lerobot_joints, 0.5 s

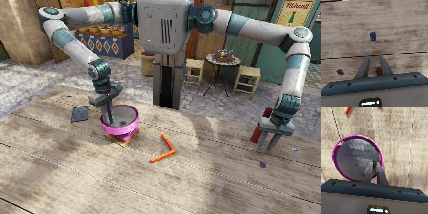R joints 94 22 -114 98 -90 67 0, 593 -82 139, 0 0 -100, 97 -26 0, 16. L joints 36 85 -67 94 -96 59 14, 413 647 35, 0 -1 -100, 8 -100 1, 36. Torso joints 761. Base. Camera 1132 358 698, -76 -26 -59, -33 94 2
{"right_j1.pos": 93.6, "right_j2.pos": 22.4, "right_j3.pos": -113.7, "right_j4.pos": 97.9, "right_j5.pos": -89.6, "right_j6.pos": 67.3, "right_j7.pos": -0.2, "right_grip.pos": 12, "left_j1.pos": 36.2, "left_j2.pos": 85.3, "left_j3.pos": -67.2, "left_j4.pos": 94.0, "left_j5.pos": -96.5, "left_j6.pos": 59.1, "left_j7.pos": 14.0, "left_grip.pos": 28, "t1.pos": 760.6, "forward.pos": 0.0, "left.pos": 0.0, "turn_left.pos": 0.0}

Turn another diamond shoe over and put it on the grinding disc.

{"right_j1.pos": 93.3, "right_j2.pos": 22.3, "right_j3.pos": -113.7, "right_j4.pos": 97.6, "right_j5.pos": -89.8, "right_j6.pos": 67.2, "right_j7.pos": -0.4, "right_grip.pos": 0, "left_j1.pos": 36.2, "left_j2.pos": 85.2, "left_j3.pos": -67.2, "left_j4.pos": 93.9, "left_j5.pos": -96.4, "left_j6.pos": 59.2, "left_j7.pos": 13.9, "left_grip.pos": 28, "t1.pos": 760.4, "forward.pos": 0.0, "left.pos": 0.0, "turn_left.pos": 0.0}
